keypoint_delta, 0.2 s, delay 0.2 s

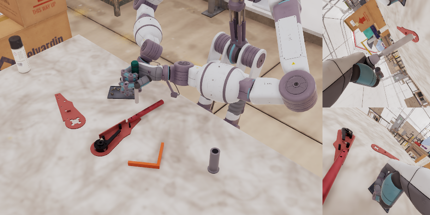R -175 1192 1453, 0 100 0, -95 0 -31, 0, tips 25 49 133, 28 68 135, 9 55 83. L -183 893 1159, -79 -1 -61, 61 9 -79, 0, tips 47 -77 128, 30 -51 80, 8 -50 80. Base. Camera 1970, -2 66 75, 100 3 0

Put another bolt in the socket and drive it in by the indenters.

R502454485486500515488499510t501508496i502491495m500500501 L500499500501502500501502500t499498498i500492494m499500498 B500500500
